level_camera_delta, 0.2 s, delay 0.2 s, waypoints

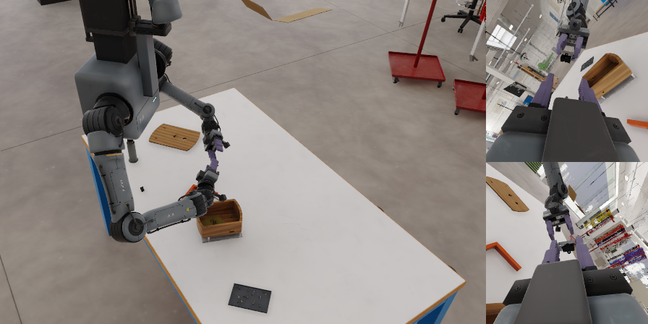R -97 1254 1476, 12 2 99, 50 -86 -4, 34. L -82 1281 1580, 20 -3 -98, -45 89 -12, 51. Base. Camera 2277, 2 64 77, 100 -3 0

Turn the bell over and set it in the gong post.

R504514520490483485490 L490502476500509491503 B500500500
